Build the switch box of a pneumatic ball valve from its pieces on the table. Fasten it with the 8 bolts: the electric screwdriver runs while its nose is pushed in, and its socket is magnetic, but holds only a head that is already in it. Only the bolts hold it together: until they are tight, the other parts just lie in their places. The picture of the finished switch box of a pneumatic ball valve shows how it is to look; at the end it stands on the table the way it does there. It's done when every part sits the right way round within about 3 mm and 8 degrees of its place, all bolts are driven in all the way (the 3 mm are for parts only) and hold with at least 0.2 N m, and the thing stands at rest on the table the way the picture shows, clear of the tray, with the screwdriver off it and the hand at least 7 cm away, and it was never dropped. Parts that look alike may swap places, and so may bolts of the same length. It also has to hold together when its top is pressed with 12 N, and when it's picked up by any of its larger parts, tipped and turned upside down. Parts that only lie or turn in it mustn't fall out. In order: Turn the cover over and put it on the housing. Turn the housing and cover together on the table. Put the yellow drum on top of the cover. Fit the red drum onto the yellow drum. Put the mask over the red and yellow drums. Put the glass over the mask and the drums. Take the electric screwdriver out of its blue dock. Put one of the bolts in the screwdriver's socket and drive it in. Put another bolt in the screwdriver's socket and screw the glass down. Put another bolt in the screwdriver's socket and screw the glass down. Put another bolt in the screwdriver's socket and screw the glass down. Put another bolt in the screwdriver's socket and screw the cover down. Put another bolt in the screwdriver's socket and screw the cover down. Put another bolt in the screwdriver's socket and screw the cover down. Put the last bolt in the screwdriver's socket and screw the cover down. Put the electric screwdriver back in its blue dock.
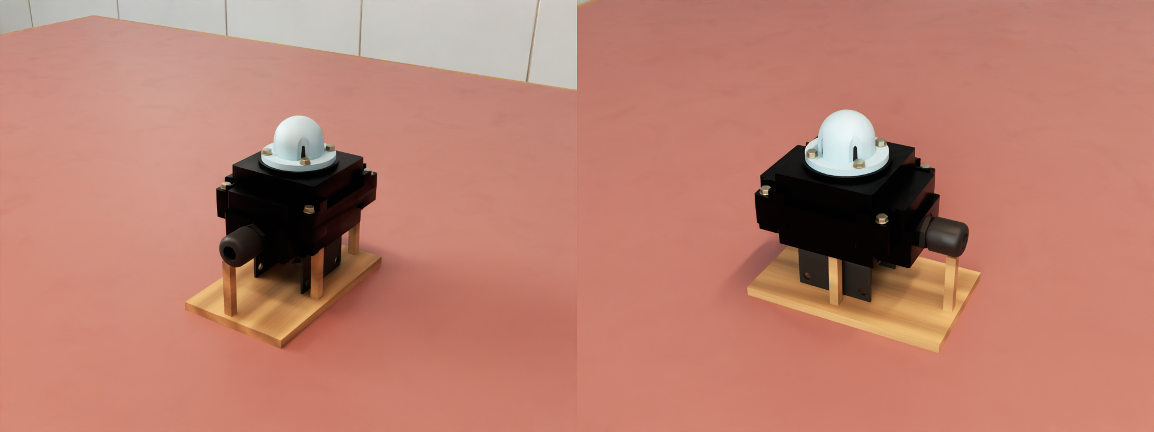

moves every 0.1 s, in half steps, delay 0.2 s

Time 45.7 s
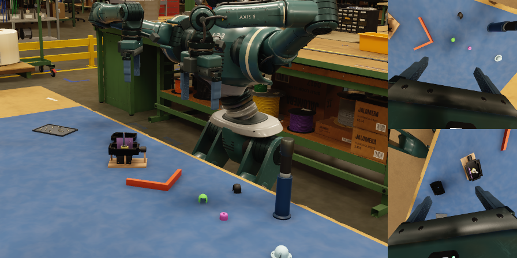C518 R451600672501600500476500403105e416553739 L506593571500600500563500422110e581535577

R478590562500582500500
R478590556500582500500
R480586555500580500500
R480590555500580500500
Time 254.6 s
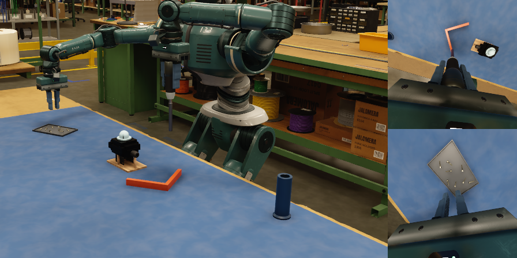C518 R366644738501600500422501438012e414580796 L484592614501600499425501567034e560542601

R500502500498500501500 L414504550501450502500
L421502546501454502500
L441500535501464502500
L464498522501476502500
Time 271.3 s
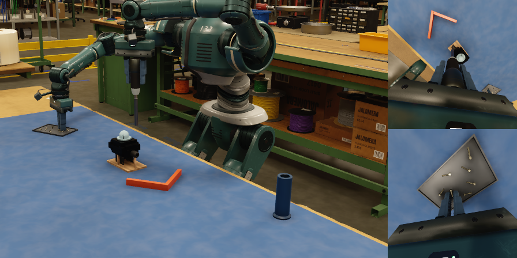C518 R375663731500600499440500580007e413587792 L459593630500600500402500521034e530533608

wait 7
R501500502
hold
R500498503
hold
R499498498500500500503
R500498497500500500503
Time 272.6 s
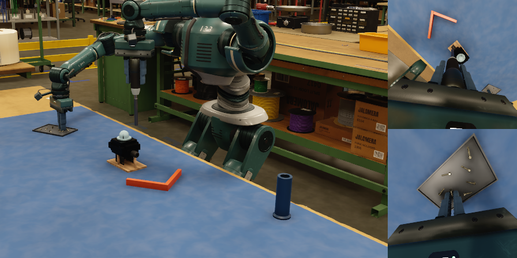C518 R375663731500600499440500580007e413587793 L459593630500600500402500521034e530533608

R500500500500500500496
hold
hold
R500500500
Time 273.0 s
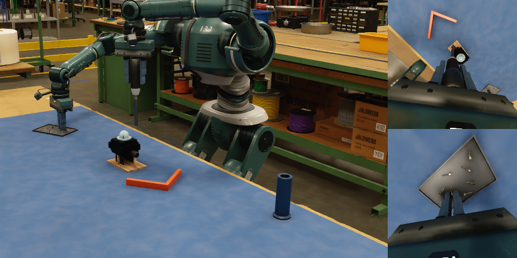C518 R375663731500600499440500580003e413587792 L459593630500600500402500521034e530533608

R500500497
hold
R497500497
R496502498
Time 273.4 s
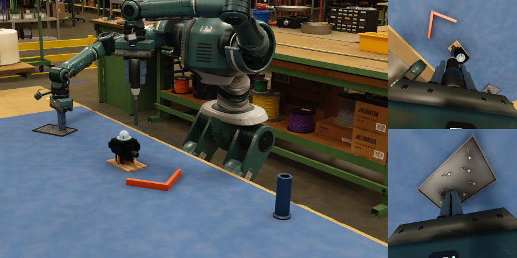C518 R375663731500600499440500580003e413587792 L459593630500600500402500521034e530533608

hold
R500502500
R500502500500500500495
hold
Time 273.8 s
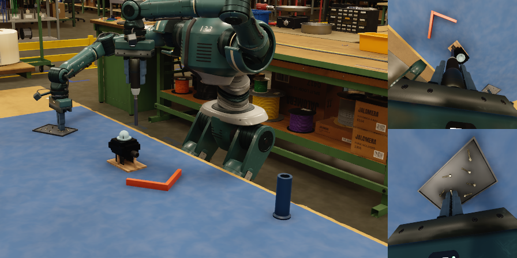C518 R375663731500600499440500580003e413587792 L459593630500600500402500521034e530533608

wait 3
R500500500
R500498500
R502486499499496498500
R507470496496490495500
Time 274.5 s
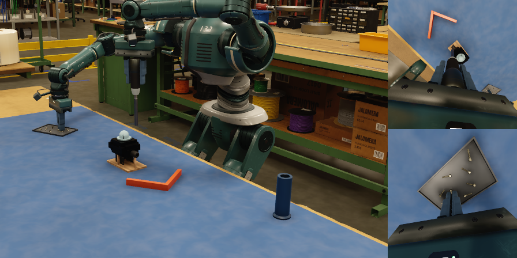C518 R375663731500600499440500580002e413587792 L459593630500600500402500521034e530533608

R522454479487474490500
R540444457476456483500 L498498501
R559450434467440478500 L492496512
R574460417457430476500 L481496524
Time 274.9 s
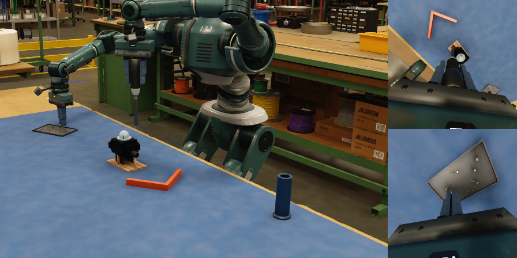C518 R378656728505600493430509571002e413585793 L459593630500600500402500521034e530533608

R582474407450430476500 L469494535
R583480402444434479500 L461494544
R583486399438438481500 L456494551
R580490399433444485500 L455496555
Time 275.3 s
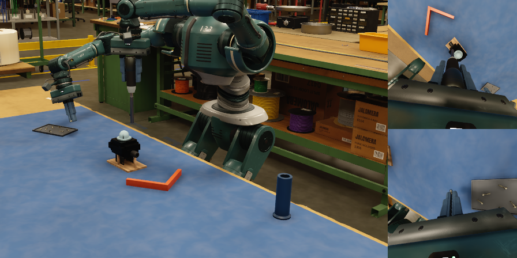C518 R393649710530591471410537523002e413586792 L455592635500600500402500521034e526532611

R577488404429452488500 L456500554
R576486407426458491500 L459506554
R575486408422468494500 L459506554
R573486407422476496500 L459508554
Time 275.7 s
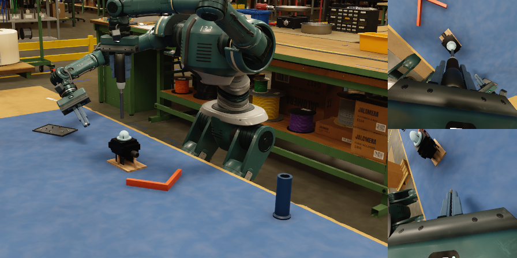C518 R410646689555566448416543466002e413596785 L445592647501600500402501521034e514532617

R570488409423486498500e532574461 L461518550
R561492417429494498500 L464530542
R546496436446498500500 L473534530
R534498457462500500500 L479534522
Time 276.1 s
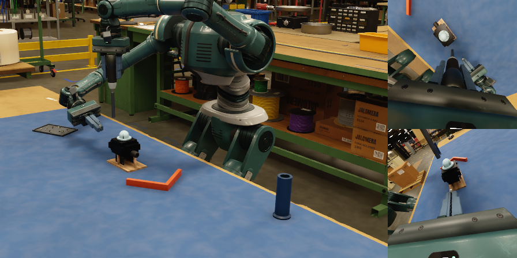C518 R425643670565530430425517436002e419611776 L437596658500600500402500521034e504533625

R516496479480502501500 L489526512
L495522507
L498516501
L498510501
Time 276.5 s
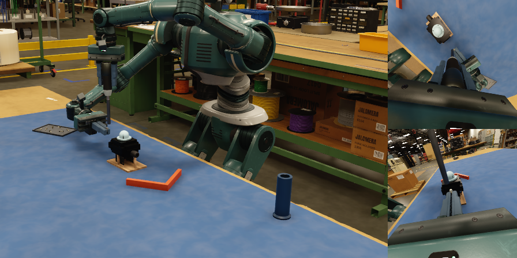C518 R431643662565512425424501434002e425621770 L433603662500600500402500520034e499537629

hold
hold
hold
hold
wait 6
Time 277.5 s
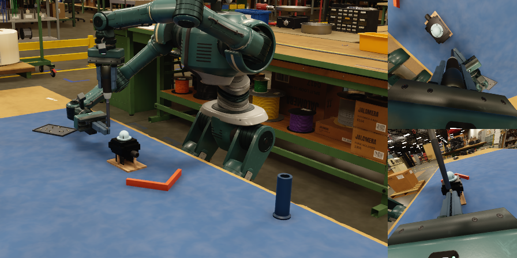C518 R431643662565512425425501434002e425621770 L433605662500600500402500521034e498538629

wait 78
L497500500
L493502501
L494502502
L496502501
L498502501501516502500
L500502500501536502500
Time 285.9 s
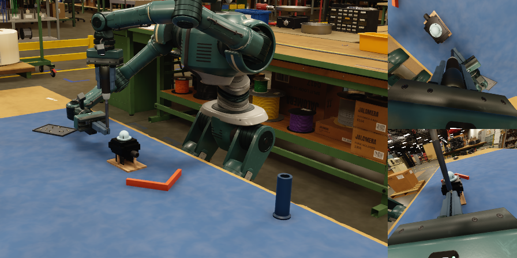C518 R431643662565512425425501434002e425621770 L432605662500600500402500521034e497539630

L502502499500560500500
L502500499500582500500
L500500500500592500500e499512493
L500498500502594499500
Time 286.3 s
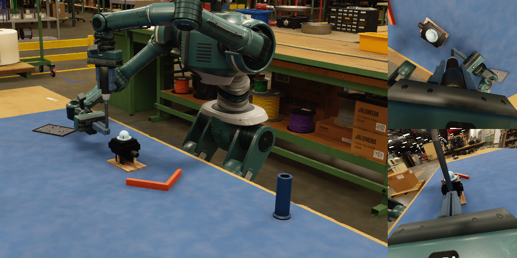C518 R431643662565513425425501434002e425621770 L431606662500600500414500551034e497540628

L501498502502594499500
L503500503503596500500
L503500500503596500500
L502500499502596499500
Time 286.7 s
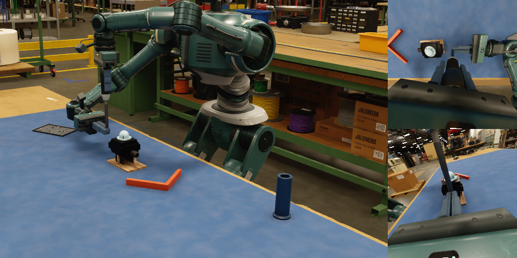C518 R431643662565512425425501434001e425621770 L431606662500600500466500594034e497544627

L502500499502590499500
L502500499502586499500
L501500502502578499500
L501498502502564499500
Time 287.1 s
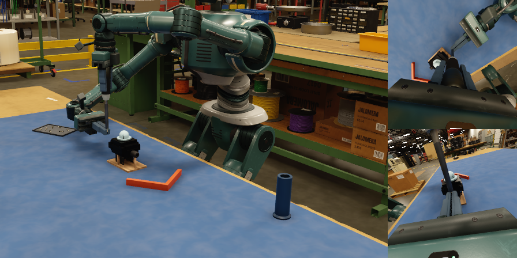C518 R431643662565513425425501434001e425621770 L431606662500600501533499594034e497547625

L500500503502540499500
L501500502
hold
hold
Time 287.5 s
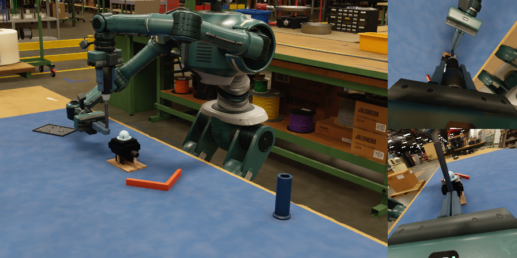C518 R431643662565513425425501434001e425621770 L430606662500600501567499575034e496549624

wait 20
L501498502
hold
hold
hold
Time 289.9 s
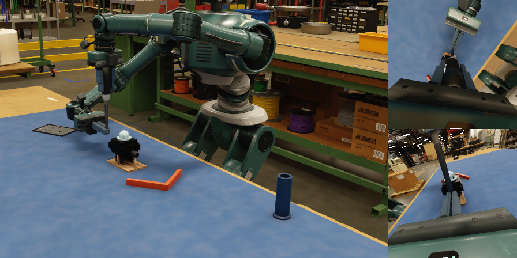C518 R431643662565512425425501434001e425621770 L430606662500600501567499575034e496549624

hold
hold
hold
hold
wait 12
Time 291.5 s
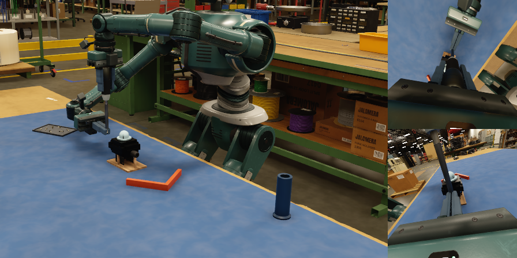C518 R431643662565512425425501434001e425621770 L430606662500600501567499575034e496549624

hold
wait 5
R500500500500500500540
R500500500500500500540
R500500500500500500540
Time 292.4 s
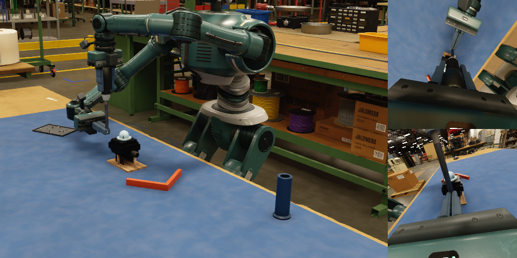C518 R431643662565512425425501434001e425621770 L430606662500600501567499575034e496549624

R502500499500500500540
R502500499500500500540
R500500500500500500540
R501500502500500500540
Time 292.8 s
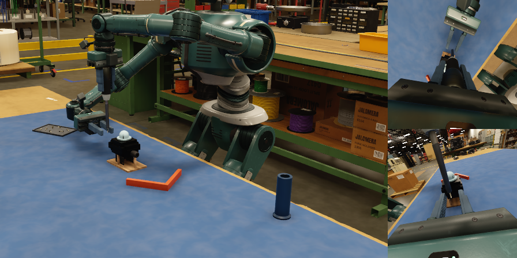C518 R431643662565512425425501434034e425621770 L431606662501600502567498575034e496550624

R500500500500500500536
hold
R500500500
hold
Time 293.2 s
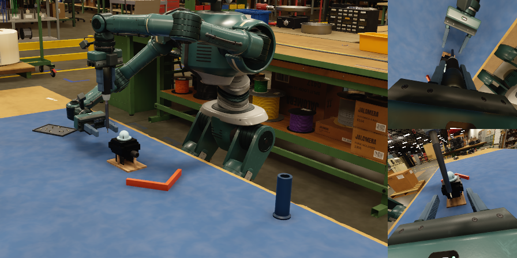C518 R431643662565512425425501434070e425621770 L431606662501600502567498575034e496550624

hold
L500496500
L500488500
L503478497
R502502499 L511464488e513476497
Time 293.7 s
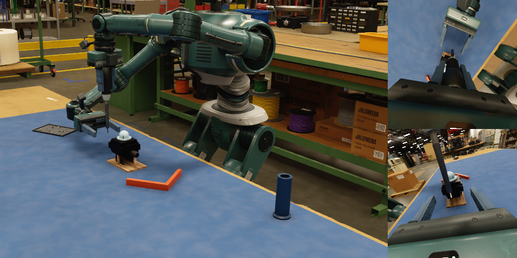C518 R431643662565512425425501434084e425621770 L431606662501600501567498575034e496550624

R505504496 L521454475
R511506491 L531456456
R517510486 L536470443
R519518482501500502500 L538494438
